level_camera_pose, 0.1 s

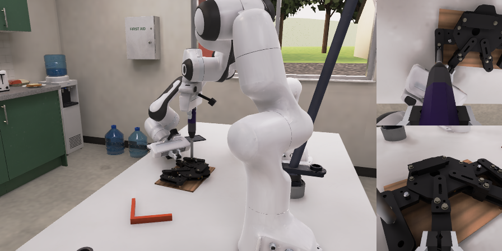R -55 495 1269, 53 37 -76, -82 0 -57, 4. L 13 301 1276, -2 100 1, -34 1 -94, 34. Camera 545, 0 26 96, 100 1 0
R486624567553537424418500443004 L503575569498600501466501406034

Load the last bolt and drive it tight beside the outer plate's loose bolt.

R486624567553537424418500443007 L503575569498600501466500406024
